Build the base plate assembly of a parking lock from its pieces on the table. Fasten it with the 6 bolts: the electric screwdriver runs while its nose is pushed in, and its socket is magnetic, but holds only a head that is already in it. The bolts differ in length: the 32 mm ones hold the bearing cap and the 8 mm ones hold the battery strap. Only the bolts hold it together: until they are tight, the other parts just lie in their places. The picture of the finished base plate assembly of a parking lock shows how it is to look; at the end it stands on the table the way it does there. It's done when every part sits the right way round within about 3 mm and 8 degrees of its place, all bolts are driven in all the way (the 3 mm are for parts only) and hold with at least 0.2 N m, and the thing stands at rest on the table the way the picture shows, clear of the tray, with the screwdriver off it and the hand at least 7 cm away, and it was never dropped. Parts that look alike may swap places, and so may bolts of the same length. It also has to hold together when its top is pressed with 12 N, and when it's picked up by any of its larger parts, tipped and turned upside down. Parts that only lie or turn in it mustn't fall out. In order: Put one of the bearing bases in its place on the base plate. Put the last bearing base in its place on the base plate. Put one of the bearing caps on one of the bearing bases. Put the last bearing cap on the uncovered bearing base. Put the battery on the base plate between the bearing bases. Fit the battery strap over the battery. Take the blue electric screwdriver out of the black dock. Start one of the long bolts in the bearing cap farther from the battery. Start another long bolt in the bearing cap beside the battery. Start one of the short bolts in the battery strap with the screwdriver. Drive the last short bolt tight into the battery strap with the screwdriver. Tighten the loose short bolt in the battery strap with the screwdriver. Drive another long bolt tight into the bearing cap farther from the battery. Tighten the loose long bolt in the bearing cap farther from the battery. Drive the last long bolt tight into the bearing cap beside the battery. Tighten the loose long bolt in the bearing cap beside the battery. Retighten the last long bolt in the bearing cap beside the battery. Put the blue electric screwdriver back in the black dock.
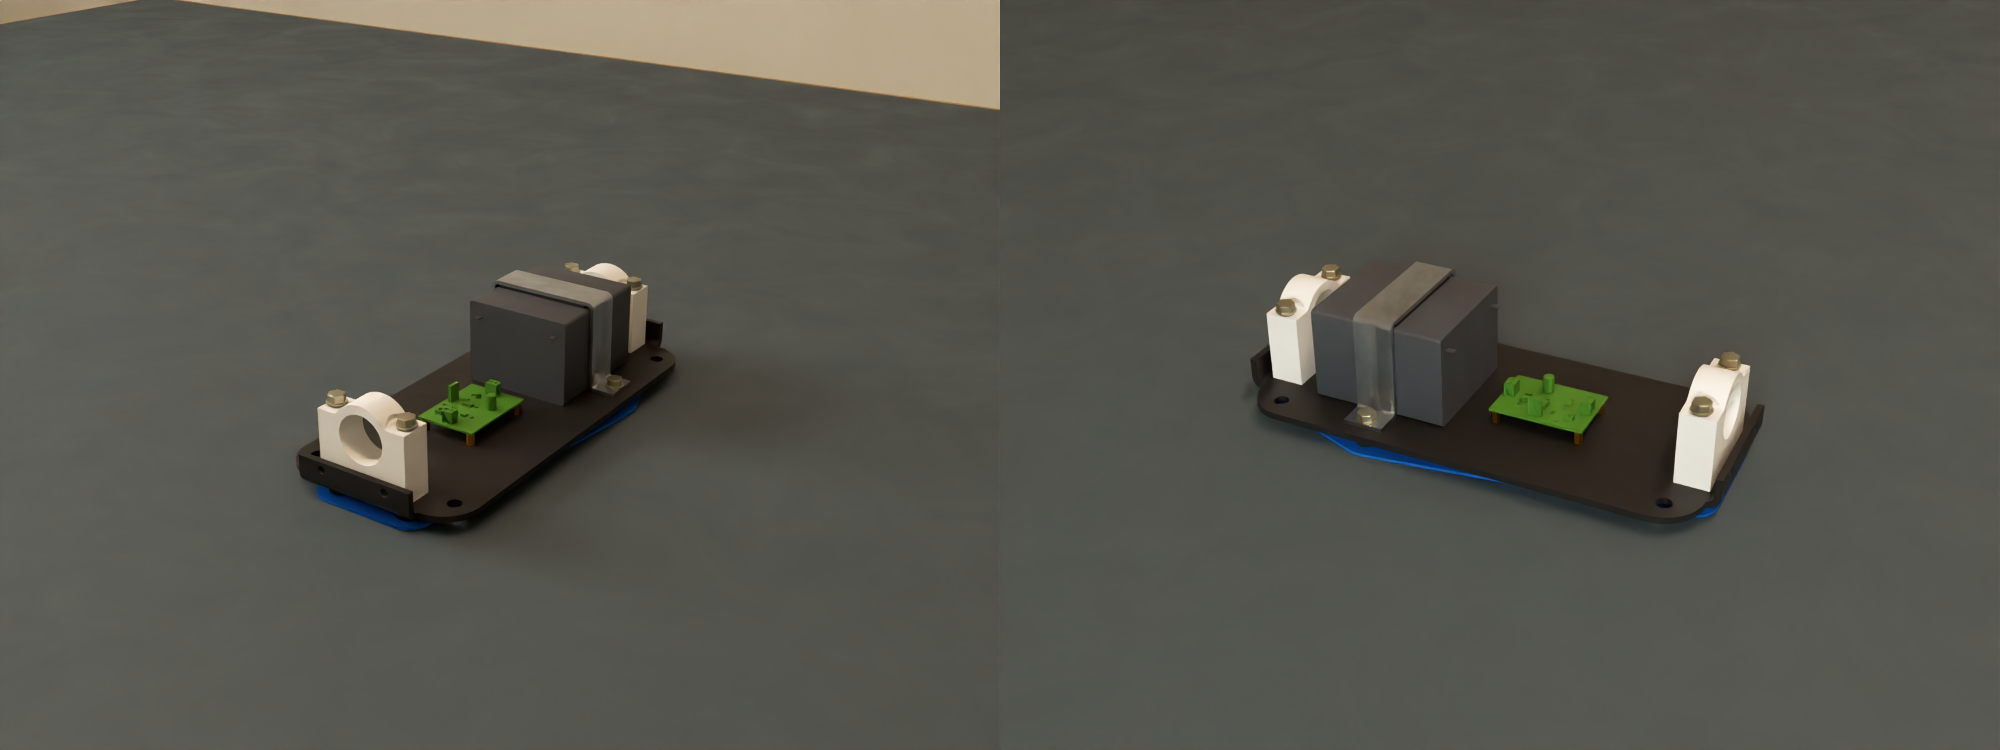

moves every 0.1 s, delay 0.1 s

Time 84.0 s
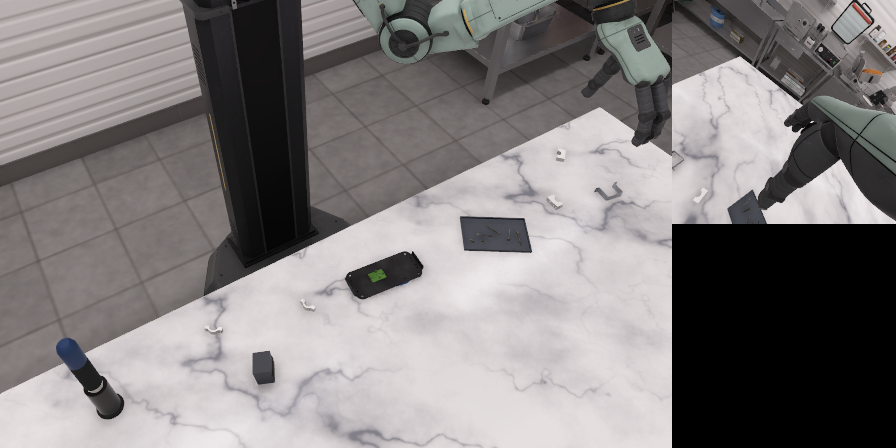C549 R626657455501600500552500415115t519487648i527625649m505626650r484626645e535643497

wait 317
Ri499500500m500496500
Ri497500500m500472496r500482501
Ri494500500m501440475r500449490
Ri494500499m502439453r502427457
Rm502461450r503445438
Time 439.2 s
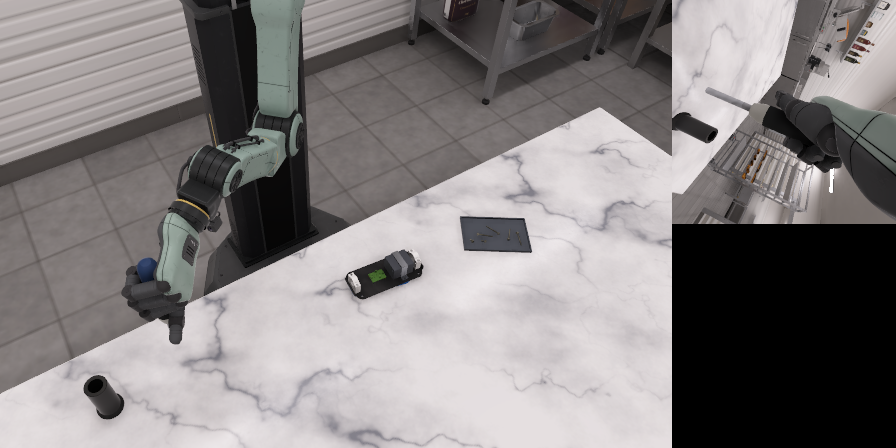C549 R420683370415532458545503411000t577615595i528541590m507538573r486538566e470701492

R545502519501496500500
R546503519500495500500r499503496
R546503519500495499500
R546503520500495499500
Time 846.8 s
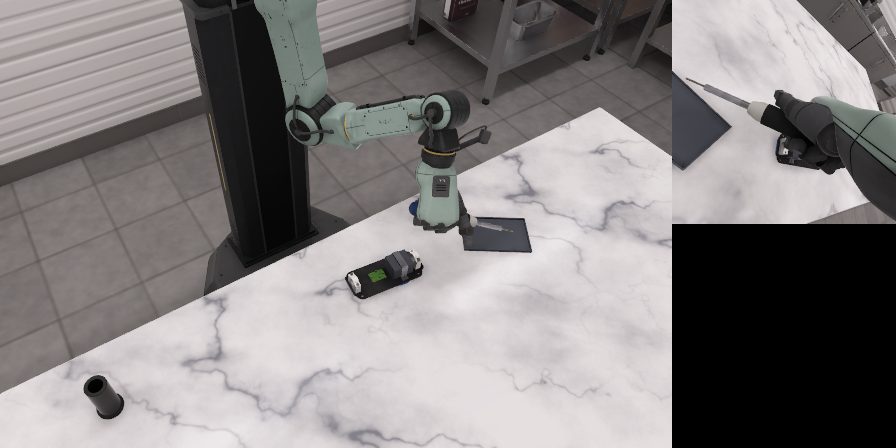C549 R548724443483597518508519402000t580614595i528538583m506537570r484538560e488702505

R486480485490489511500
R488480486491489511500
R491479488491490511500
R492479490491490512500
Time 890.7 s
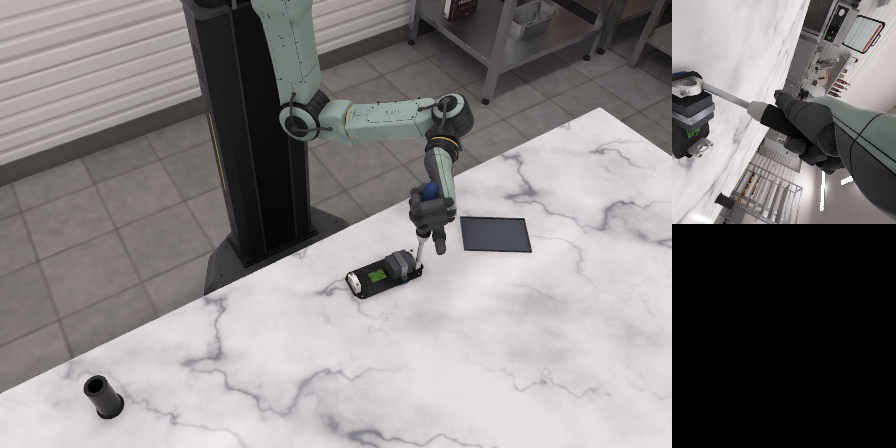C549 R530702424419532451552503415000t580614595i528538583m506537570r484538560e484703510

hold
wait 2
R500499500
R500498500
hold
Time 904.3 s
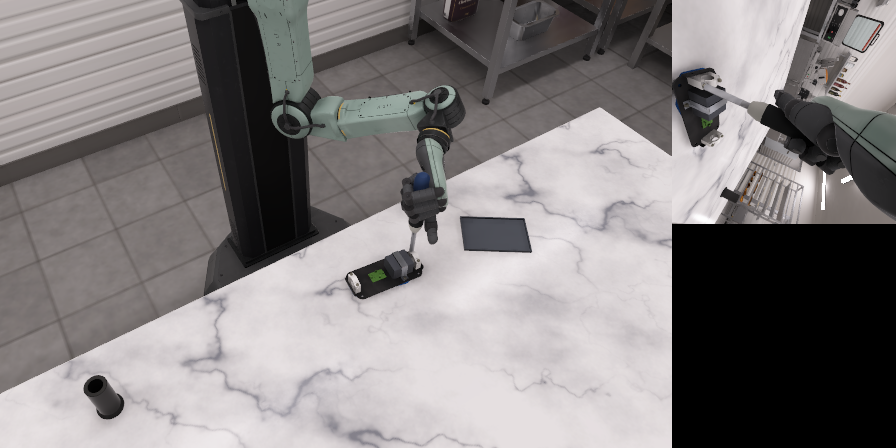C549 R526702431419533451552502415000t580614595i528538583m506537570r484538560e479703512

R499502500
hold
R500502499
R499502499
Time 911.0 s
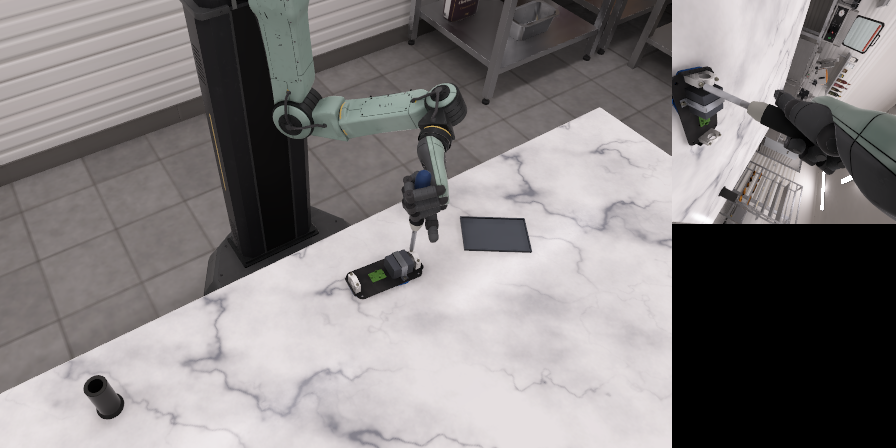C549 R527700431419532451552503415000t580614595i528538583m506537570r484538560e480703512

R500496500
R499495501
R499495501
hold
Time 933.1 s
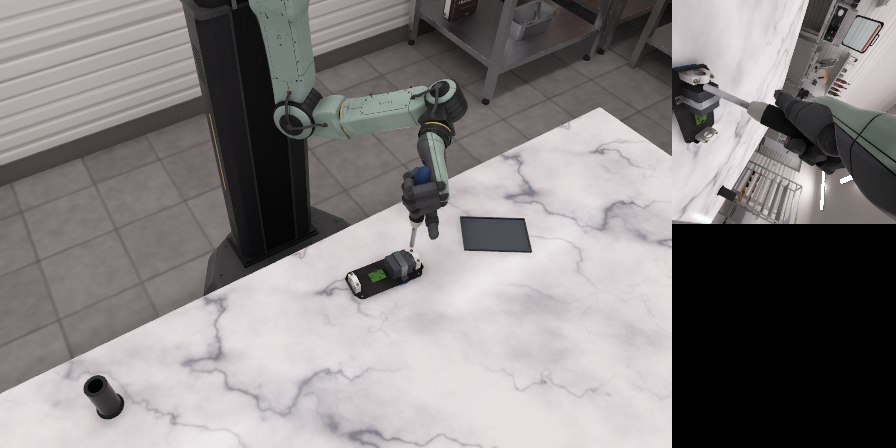C549 R527698431419532451552503415000t580614595i528538583m506537570r484538560e480703512

R500487500
R498476498
R490468494500503499500
R479468489500506499500
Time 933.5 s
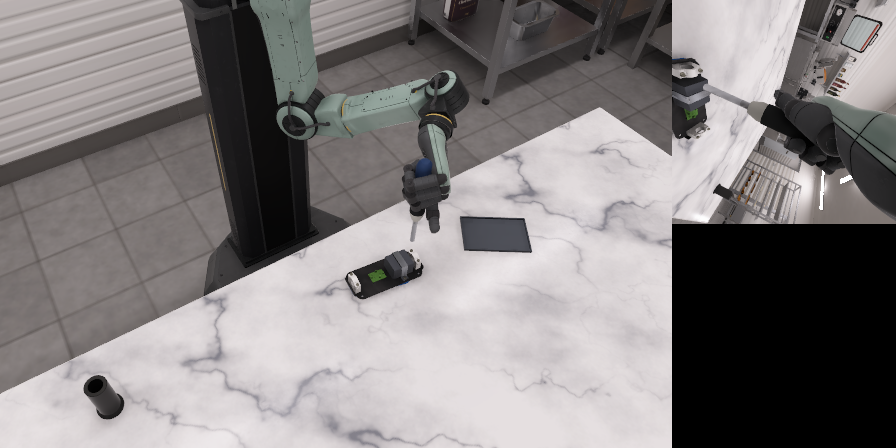C549 R526691430419533452552503415000t580614595i528538583m506537570r484538560e482703511

R467478484500507500500
R458489480500507500500
R454495479500508500500
R454497479500508500500
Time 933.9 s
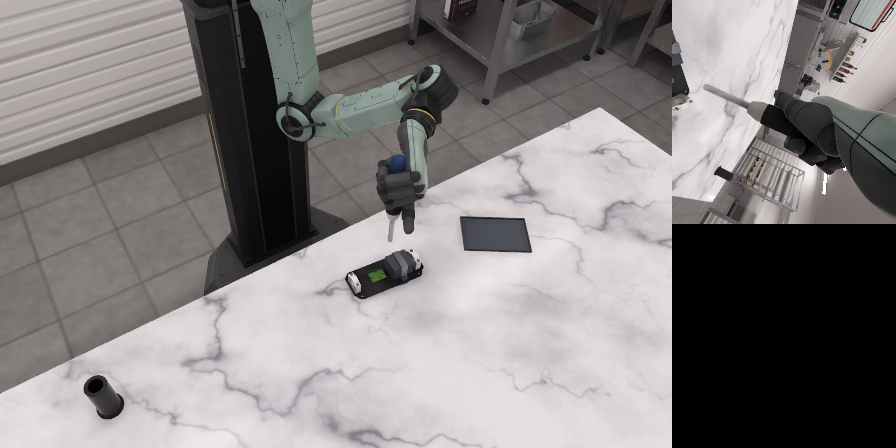C549 R510683423414533461543503410000t580614595i528538583m506537570r484538560e482703510

R455498479500509500500
R455499479500509500500
R454500478499510500500
R453500478499510499500
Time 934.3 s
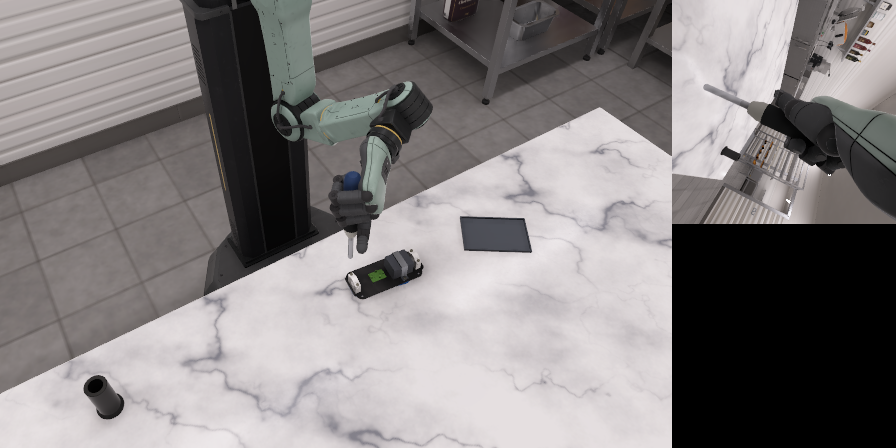C549 R489683414409533474529504404000t580614595i528538583m506537570r484538560e480703510

R453499478500510499500
R455499478500511500500
R455498477500511500500
R455498477500511500500
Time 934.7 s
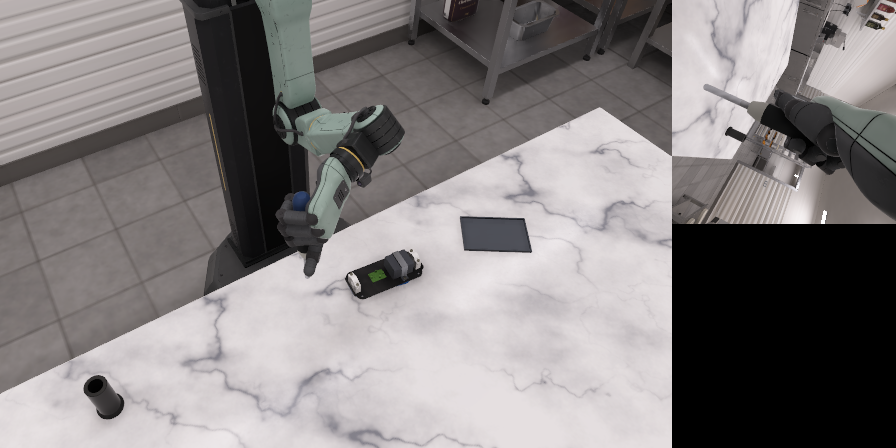C549 R468682405406532490512504401000t580614595i528538583m506537570r484538560e480703505

R454499477499511500500
R454500477499511499500
R454500477500511499500
R453499477500511500500
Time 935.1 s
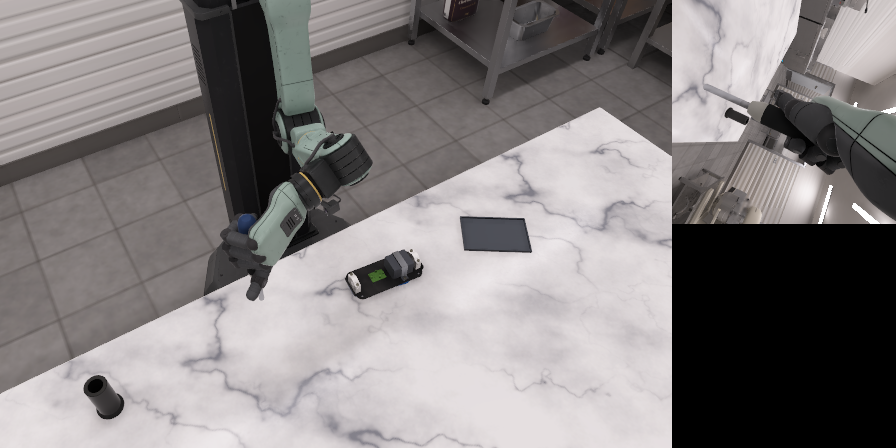C549 R448682396406533507494503400000t580614595i528538583m506537570r484538560e481701495

R453499476499511500500
R453499476499511499500
R453500476500510499500
R453500476500510499500
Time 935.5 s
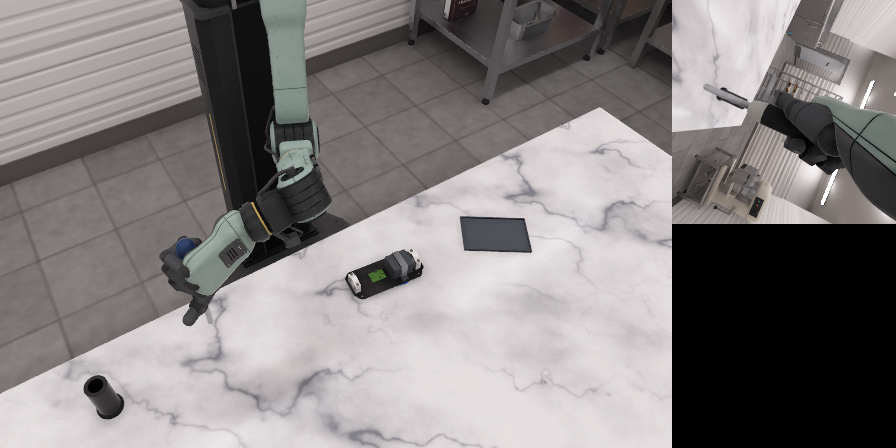C549 R427682387408532524476504403000t580614595i528538583m506537570r484538560e479698481

R453500474499509499500
R454500473499508500500
R455500474499508500500
R455500475499507499500
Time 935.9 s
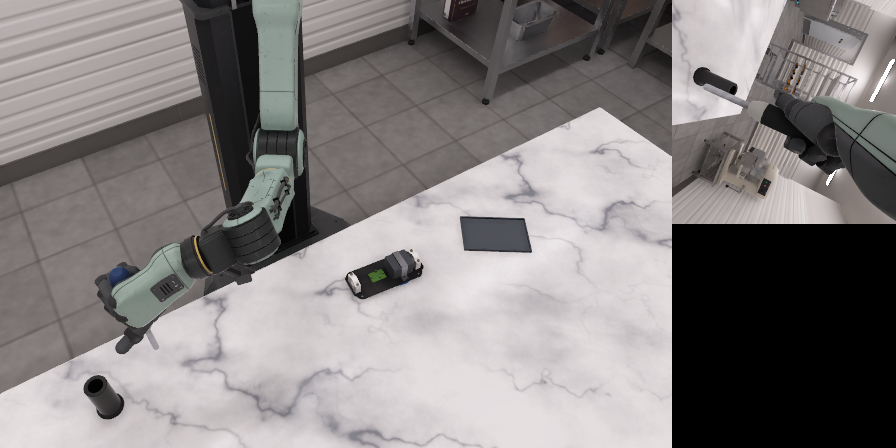C549 R406682377413531538461504408000t580614595i528538583m506537570r484538560e473691465

R456501476499505499500
R460502478499504499500
R471504483499502499500
R482506489
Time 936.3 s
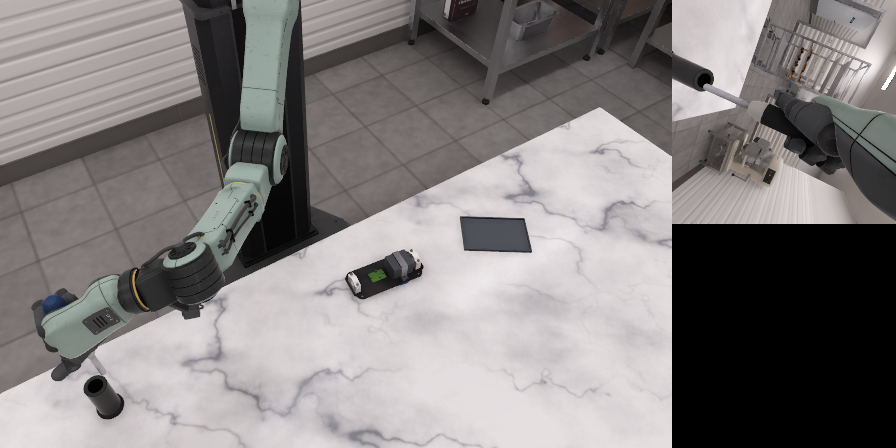C549 R388683368417531547452504412000t580614595i528538583m506537570r484538560e464681451

R493505494499499499500
hold
hold
hold
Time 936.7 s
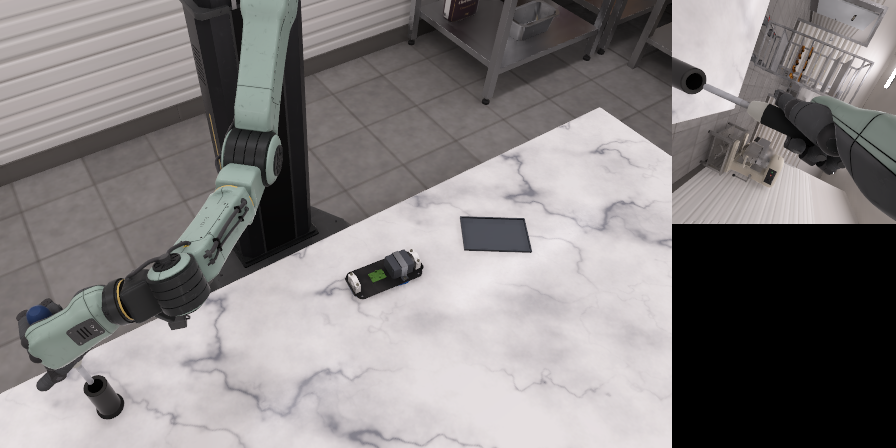C549 R385685365417532547452504412000t580614595i528538583m506537570r484538560e462678448

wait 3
R500499501499500500500
hold
R500499500499500499500
hold
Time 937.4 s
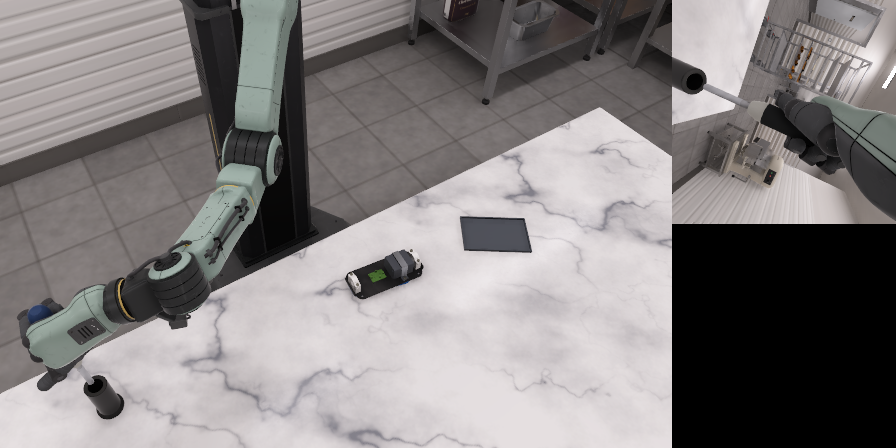C549 R385685366417532546452503412000t580614595i528538583m506537570r484538560e462679449

hold
hold
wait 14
R501505500
R501512500
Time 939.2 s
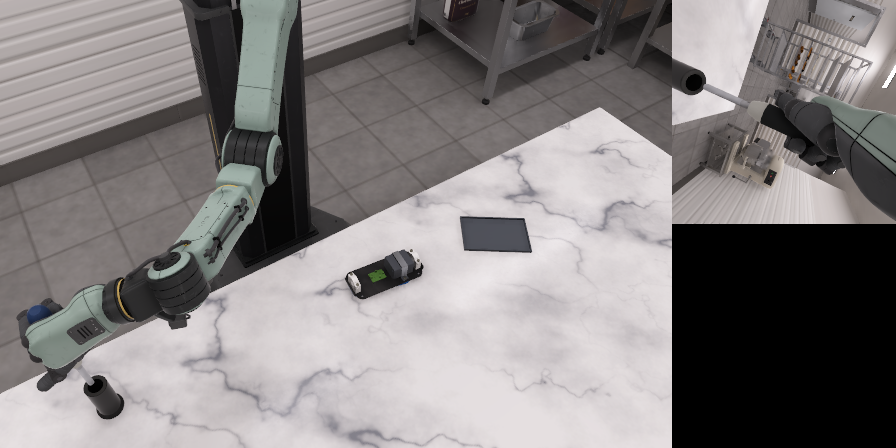C549 R385685365417532546452503412000t580614595i528538583m506537570r484538560e462679449

R501521500
R501529499500500499500
R500534500
R500534500
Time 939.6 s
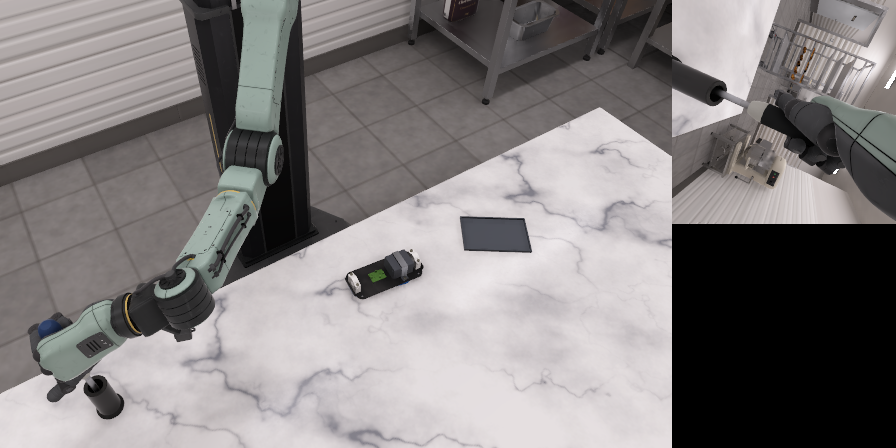C549 R385696365417532546452503412000t580614595i528538583m506537570r484538560e462679449

R500528501
R501520501
R500512501
R500508501
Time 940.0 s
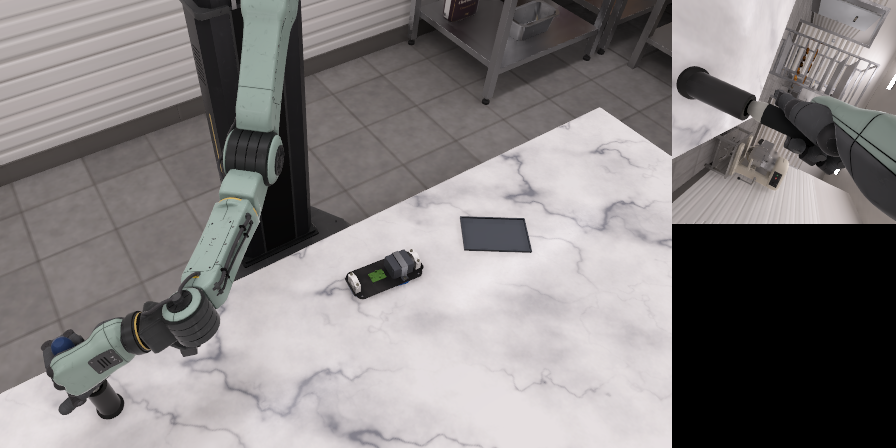C549 R385707365417532546452504412000t580614595i528538583m506537570r484538560e462680450

R500504500
R500502500
hold
hold
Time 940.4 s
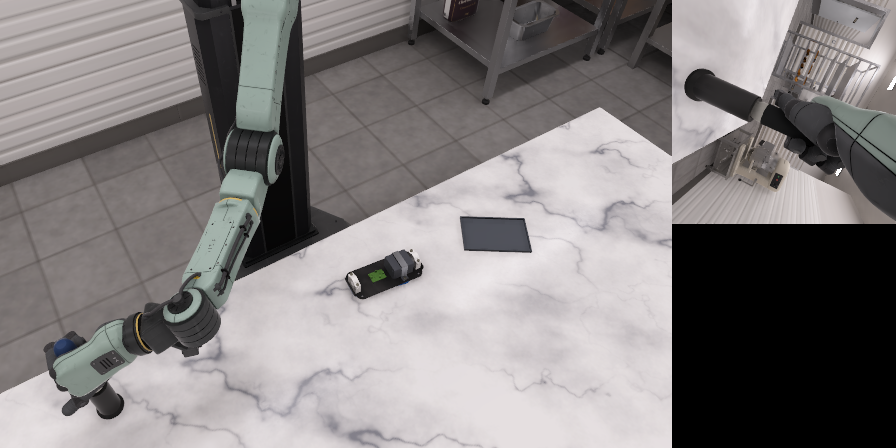C549 R385709366417533546453504412000t580614595i528538583m506537570r484538560e462680450

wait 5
R500500499i500500496m500502497r500502498
Ri500508514m500505518r501502519
R501500500i501532532m500525547r501517546
Ri502553539m500555557r499549561
Ri502551527m499560542r497559545
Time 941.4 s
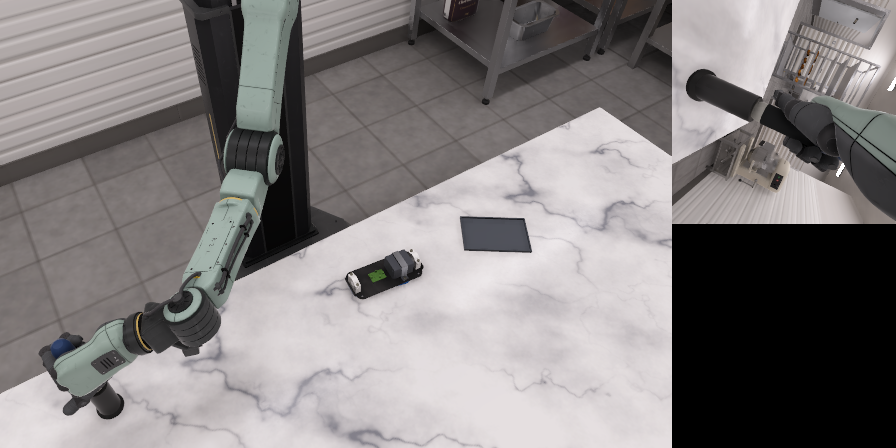C549 R385709366417533546453504412000t580614595i528546599m507542590r486540582e462680450

Ri501528510m500535516r498536518
Ri500512502m500515505r499514504
Rt500501500m500505502r500503501
Ri500502500
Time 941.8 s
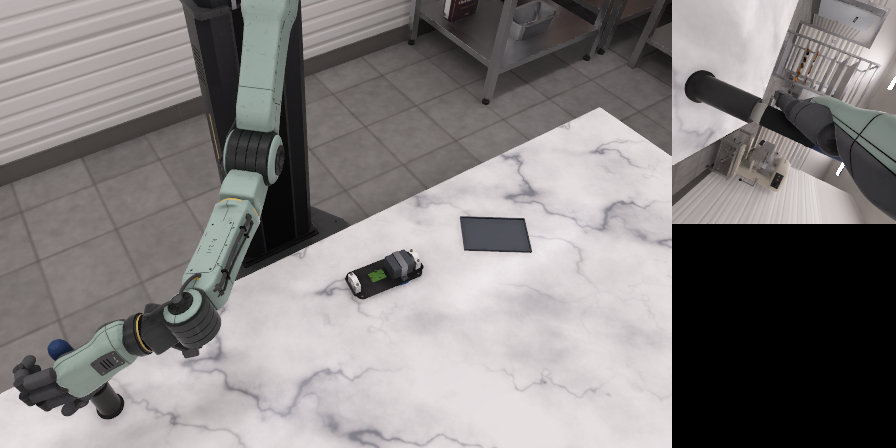C549 R385709365418533546452503412000t579614596i530595626m506597632r483591626e462680450

R501500501r500502500
R502500501
R504500502
R505499502
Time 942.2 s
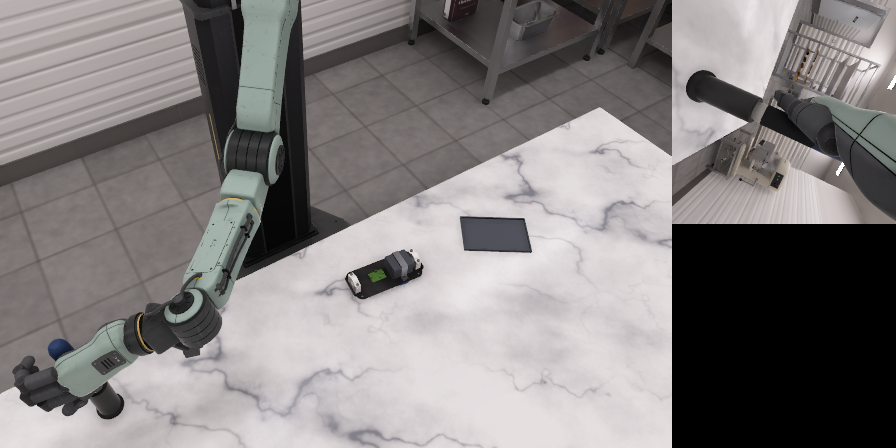C549 R385709366418533546452503412000t579615596i530597626m506601633r483594627e462680450

R506499502
R506499502
R505500503
R505500503
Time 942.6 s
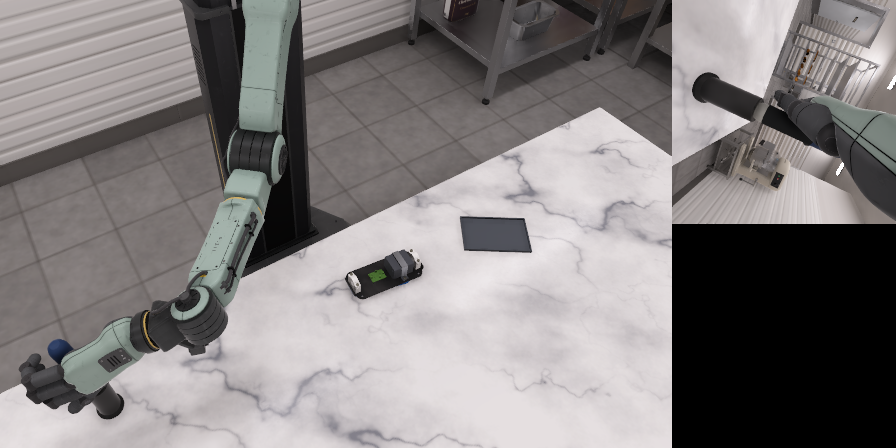C549 R388709367418533546452503412000t579615596i530597626m506601633r483594627e464681452

R505500502
R505500502
R504500502
R503500502
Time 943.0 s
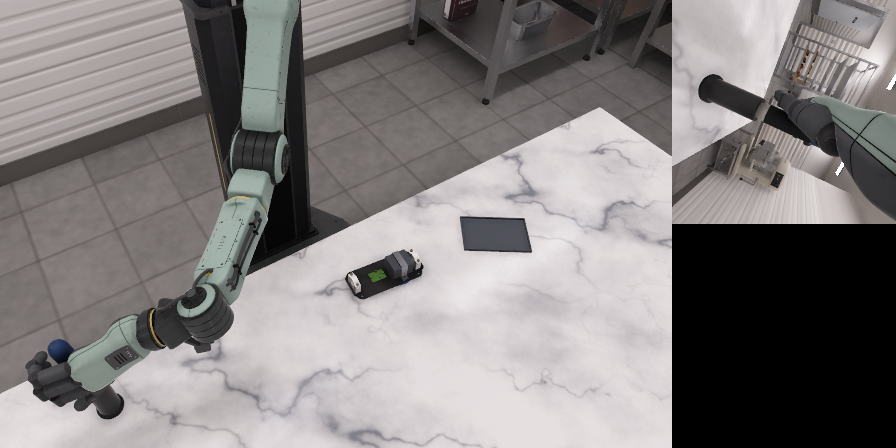C549 R390709368418533546453503412000t579615596i530597626m506601633r483594627e465682453

R502500501
R502500501
hold
hold
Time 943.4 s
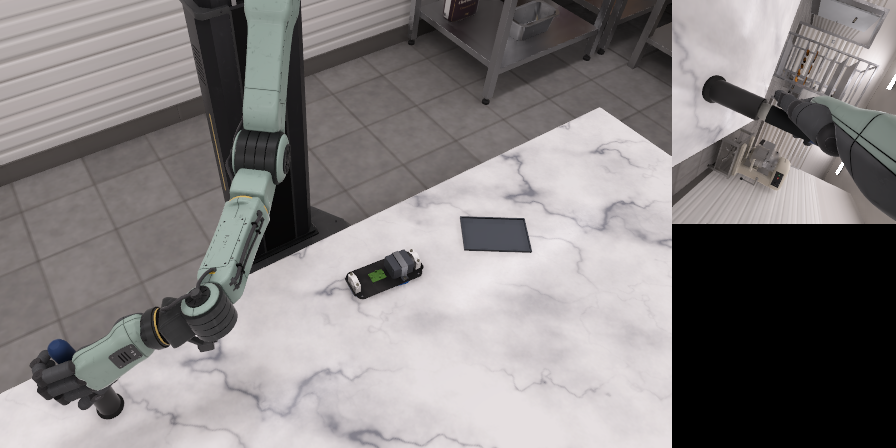C549 R391709368418533546452503412000t579615596i530597626m506601633r483594627e465683454

hold
R500500499
R499500497
R499499494
R499499492
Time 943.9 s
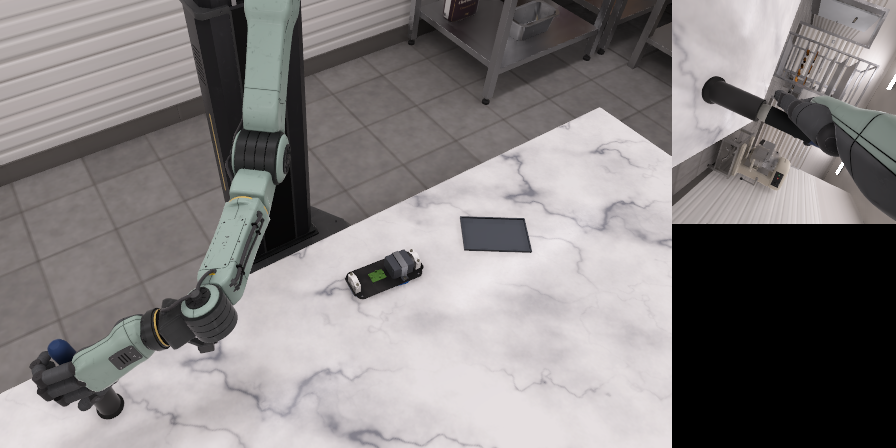C549 R391709367418533546452503412000t579615596i530597626m506601633r483594627e465683453

R500500491
R502500489
R506500486
R512501484
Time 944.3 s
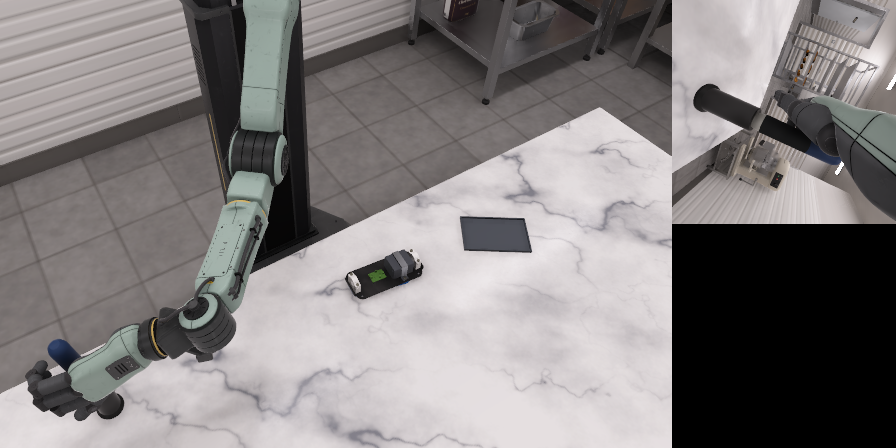C549 R391709363418533546452503412000t579615596i530597626m506601633r483594627e465679449

R516500483
R518500483
R519499484
R518499486
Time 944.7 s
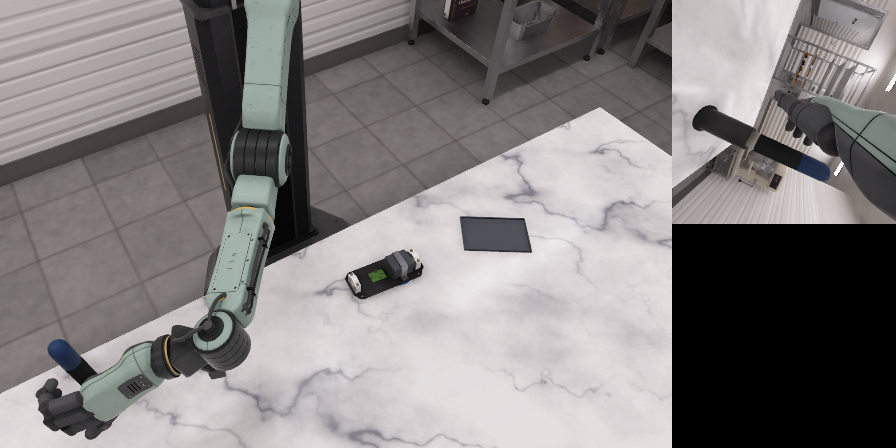C549 R398709355418533546452503412000t579615596i530597626m506601633r483594627e467672441

R515499490
R509500495
hold
hold
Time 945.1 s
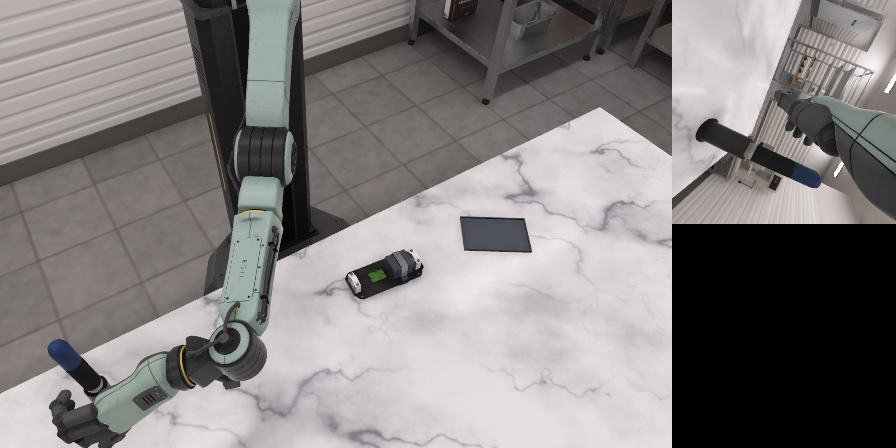C549 R403709352418533546452503412000t579615596i530597626m506601633r483594627e470667436

hold
hold
hold
hold
